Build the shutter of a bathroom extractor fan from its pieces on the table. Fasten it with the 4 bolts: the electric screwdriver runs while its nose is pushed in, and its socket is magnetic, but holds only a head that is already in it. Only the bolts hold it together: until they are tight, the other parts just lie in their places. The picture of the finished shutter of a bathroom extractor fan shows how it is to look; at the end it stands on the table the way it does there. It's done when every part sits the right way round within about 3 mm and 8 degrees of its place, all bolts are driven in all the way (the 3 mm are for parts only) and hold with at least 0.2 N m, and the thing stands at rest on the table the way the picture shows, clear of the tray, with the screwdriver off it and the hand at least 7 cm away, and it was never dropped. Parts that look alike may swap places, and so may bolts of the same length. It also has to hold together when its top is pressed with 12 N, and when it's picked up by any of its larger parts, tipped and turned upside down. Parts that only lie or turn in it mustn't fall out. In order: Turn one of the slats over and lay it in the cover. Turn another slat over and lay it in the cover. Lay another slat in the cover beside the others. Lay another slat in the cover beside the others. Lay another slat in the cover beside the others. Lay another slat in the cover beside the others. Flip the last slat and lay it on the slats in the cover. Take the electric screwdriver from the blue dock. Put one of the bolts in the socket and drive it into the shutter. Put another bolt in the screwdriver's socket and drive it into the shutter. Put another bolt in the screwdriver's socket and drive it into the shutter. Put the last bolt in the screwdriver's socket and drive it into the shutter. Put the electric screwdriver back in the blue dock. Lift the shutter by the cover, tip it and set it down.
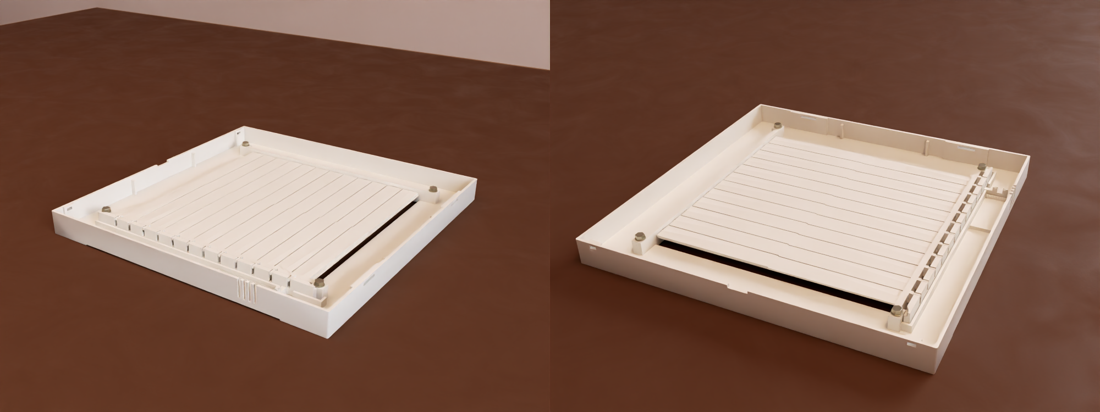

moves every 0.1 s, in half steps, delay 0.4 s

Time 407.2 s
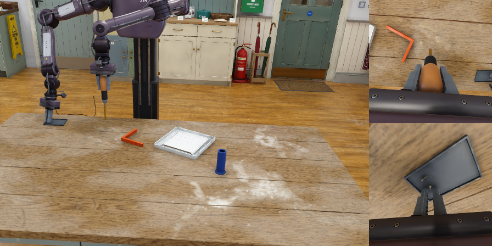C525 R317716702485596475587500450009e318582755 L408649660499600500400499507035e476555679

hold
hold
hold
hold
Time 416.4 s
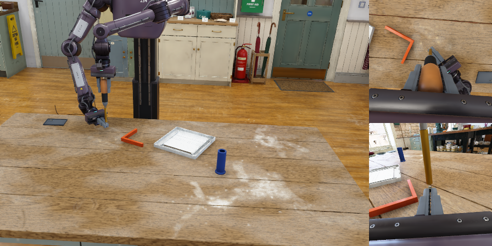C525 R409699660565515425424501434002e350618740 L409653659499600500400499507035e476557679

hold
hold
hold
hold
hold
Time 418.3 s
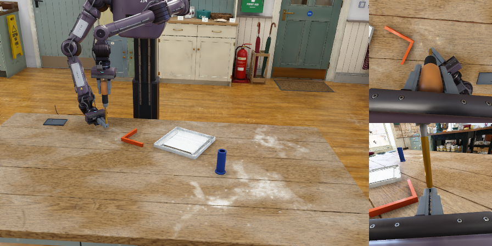C525 R409699660565515425424501435002e350618740 L409654659499600500400499507035e475558680

L504504504
L503504506
L501504504
L501506504
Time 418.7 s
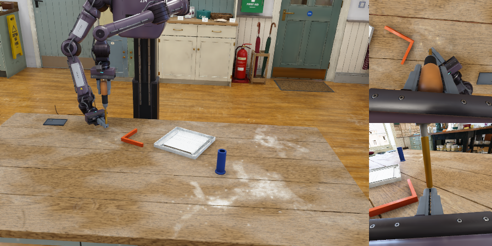C525 R409699660565515425424501435002e350618740 L409654659500600501400500507035e475558680

L503506503
L503506503
hold
L503502503
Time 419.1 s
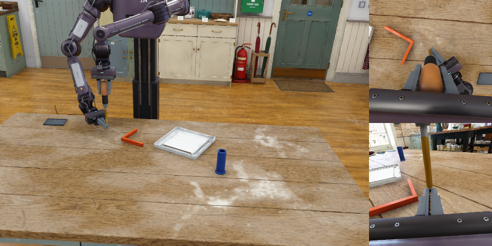C525 R409699660565515425424501434002e350618740 L409655659500600500400500507035e475558680

L504498504
L503496503
L503496503
L503496503
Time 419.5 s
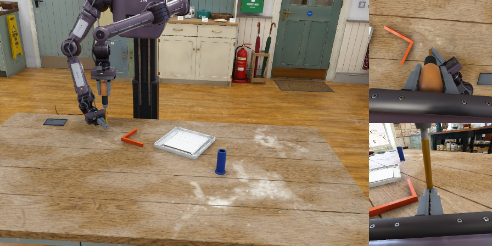C525 R409699660565515425424501435001e350618740 L409656659500600500400500507035e475559680

hold
hold
hold
hold
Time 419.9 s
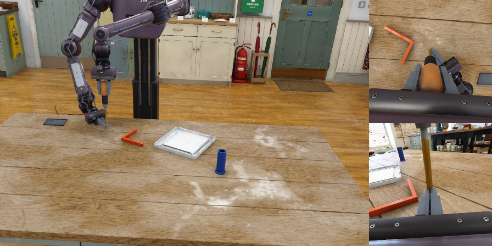C525 R409699660565515425424501434001e350618740 L409655659500600500400500507035e475558680

hold
hold
hold
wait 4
R501498501499500501514 L503496503
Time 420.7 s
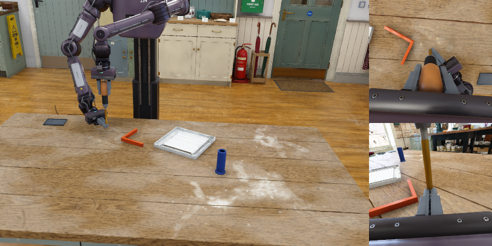C525 R409698660565515425424501434001e350618740 L409655659500600500400500507035e475558680

R501498501499500501512
hold
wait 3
R503498503 L503494503
L503486503
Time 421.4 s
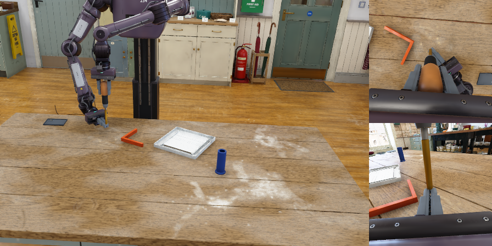C525 R409698660565515425424500434001e350618740 L409655659499600500400499507035e475558680

L503476503
L503472503
L504476501
L504484501
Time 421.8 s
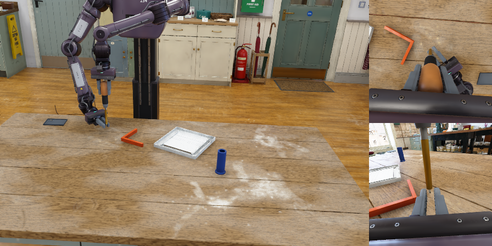C525 R409698660565515425424500434013e350618740 L409655659500600500400500507035e475558680

hold
hold
hold
hold
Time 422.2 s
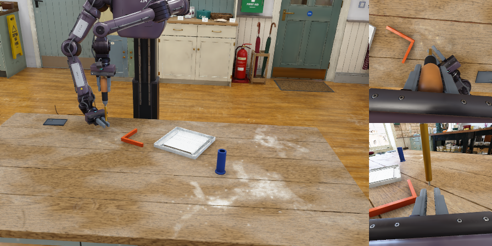C525 R409698660565515425424500434013e350618740 L409650659500600500400500507035e476556679

hold
hold
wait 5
R493498513 L514498500
R473498532501500501500 L542500495
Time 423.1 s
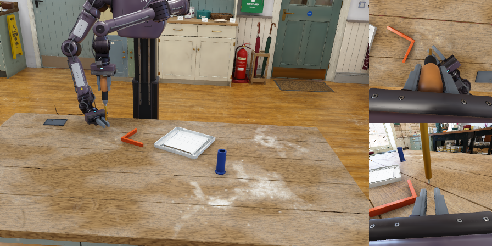C525 R409699660565515425424500434013e350618740 L409650659500600500400500507035e476555679

R450498546507502504500 L571502489
R430498546517504509500 L591506484
R413500535528508514500e424432502 L599508484
R402502515538512522500 L599508484
R395502502545516526500 L599508484
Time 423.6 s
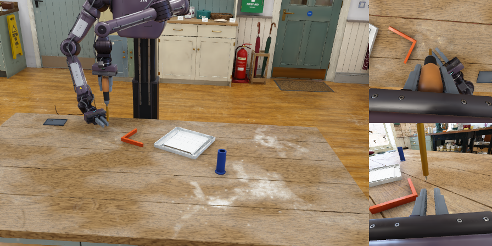C525 R406699663565515425424500435013e348617741 L413650659500600500400500507035e480555678

R394502501549520527500 L599508484
R394500506549524524500 L599508484500500497500e569490508
R398498513549532519500e465430510 L598506482
R406500522551538512496 L599506481
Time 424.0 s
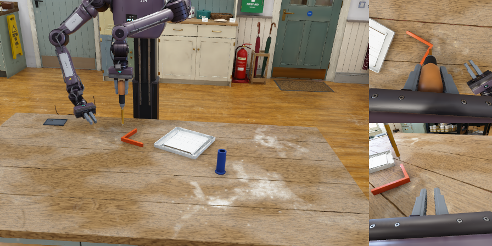C525 R387699670557537427420504440013e331602743 L433652655499600500400499507035e499554675

R418502530549546502500 L599508481
R432506539544552493500 L598516485
R442502543538556488506 L588520484
R450504549535558485500 L567530488
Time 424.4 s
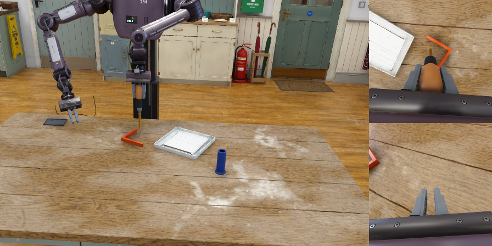C525 R363699671534572439409509459013e319583745 L455655650500600501400500507035e516553677

R457506551533560485500 L537540495
R461508552531562486500 L513534499
R461506555530564488500 L504516501
R461504555527566490500
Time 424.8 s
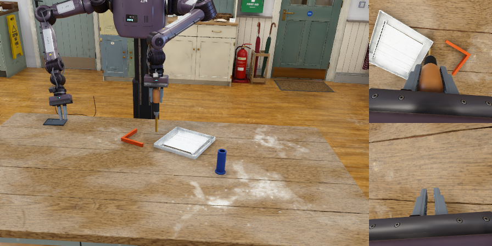C525 R347700679517589457402519502008e316576748 L476659646500600500400500507035e530553681

R464504555526566492500
R464504552526566495500
R463504553525566497500
R464508552523566500500
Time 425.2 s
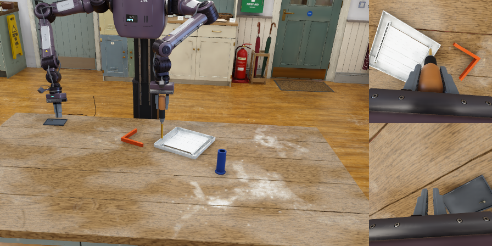C525 R337702690510596473417523551009e316573751 L480666645501600500400501507035e531556682

R463514551523564503500
R471524542518552504500
R486538525508530503500
R497536511503512503500
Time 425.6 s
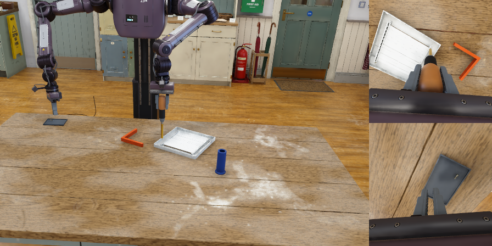C525 R329703702505599489455512589009e315572752 L481666645501600500400501507035e531556682

R501518504501502501500
hold
hold
hold
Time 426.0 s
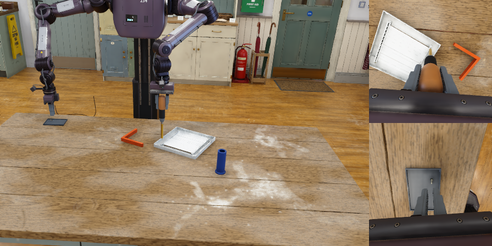C525 R322709710500600500491500600009e316576751 L480666645501600500400501507035e531556682

hold
hold
hold
hold
hold
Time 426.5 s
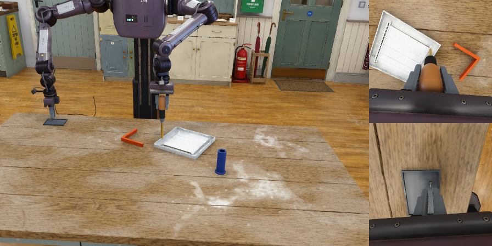C525 R322711711500600501492499600009e317578750 L481666645501600500400501507035e531556682

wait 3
L501500501499502501500
L499510496
L499518493
L497518494
L499514499
hold
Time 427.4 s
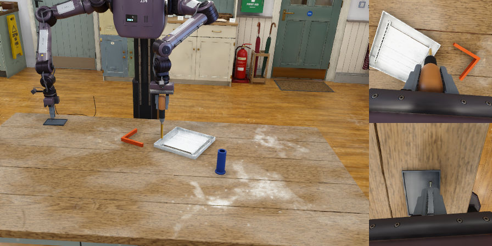C525 R322711710500600501492499600009e317577750 L480666645500600500400500507035e532556682

hold
hold
hold
hold
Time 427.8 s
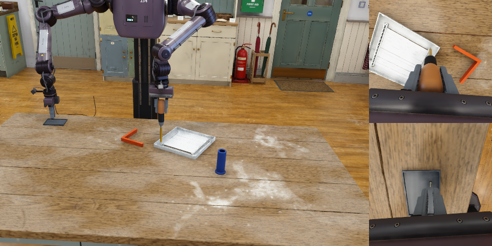C525 R322711710500600501492499600009e317578750 L480671643500600500400500508035e529559681

hold
L503498503
L504500501
L504502501
L503502503
L501502504
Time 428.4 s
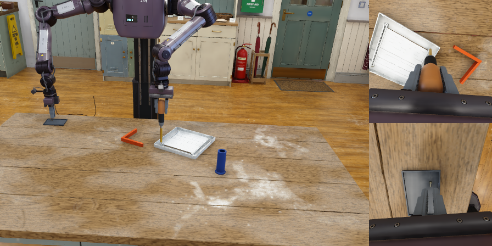C525 R322711710500600501492499600009e317577750 L480671643500600500400500508035e529559681

L501502504
hold
hold
hold
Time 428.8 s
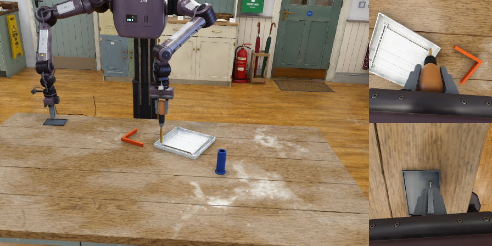C525 R322711710500600501492499600009e317577750 L480671643500600500400500508035e529560681

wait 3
L501500501
L501506501
L503510503
L501512504
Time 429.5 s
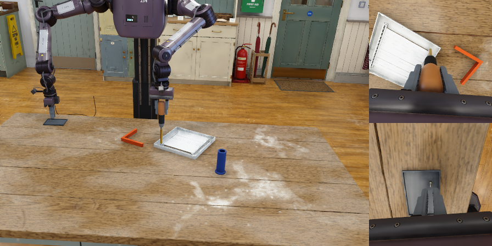C525 R322711710500600501492499600009e317577750 L480672644500600500400500508035e529560681

L503512503
L503510503
L503510503
L503512503
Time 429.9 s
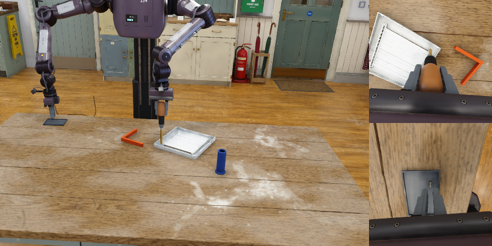C525 R322711711500600501492499600009e317577750 L480673643500600500400500507035e529561681

hold
hold
L503512503
L503514503
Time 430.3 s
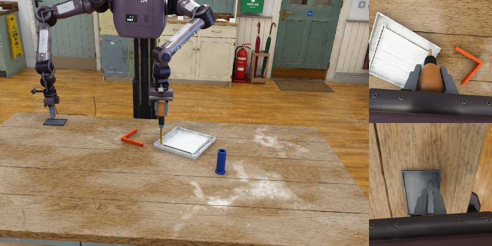C525 R322711711500600501492499600009e317578750 L480674643500600500400500507035e528561681

hold
L503512506
hold
L504512504500500503500
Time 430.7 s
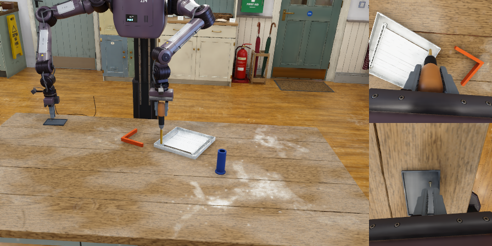C525 R322711711500600501492499600009e317578750 L480674643501600500400501507035e528561681

hold
hold
hold
L501510504e514548511
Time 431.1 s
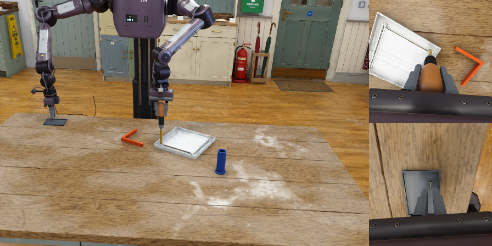C525 R322711711500600501492499600009e317578750 L480674643501600500400501507035e528561681

hold
L504512504
hold
hold
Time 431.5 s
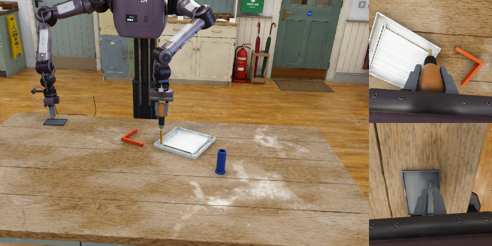C525 R322711711500600501492499600009e317578750 L480674643500600500400500507035e528562681

L501512504
hold
L503514506
hold
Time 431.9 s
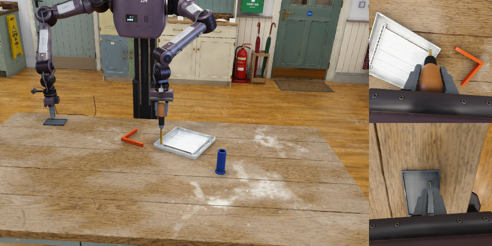C525 R322711711500600501492499600009e317578750 L480674643500600500400500507035e530567682

L503512506
hold
hold
L503512506
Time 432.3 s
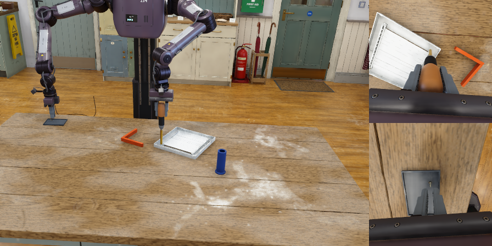C525 R322711711500600501492499600009e317578750 L480674643500600500400500507035e530567682

hold
L503514506
hold
hold
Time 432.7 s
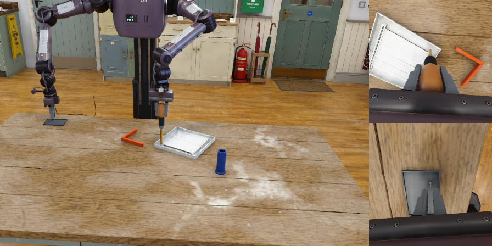C525 R322711711500600501492499600009e317578750 L480675643500600499400500507035e530567682

hold
hold
hold
L503512506
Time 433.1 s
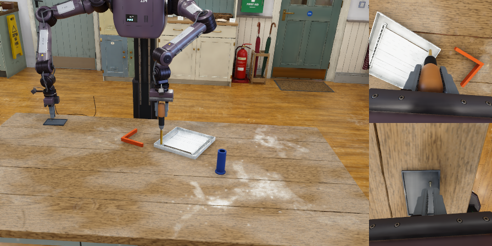C525 R322711711500600501492499600009e317578750 L480675643500600499400500506035e530567682

hold
hold
hold
hold
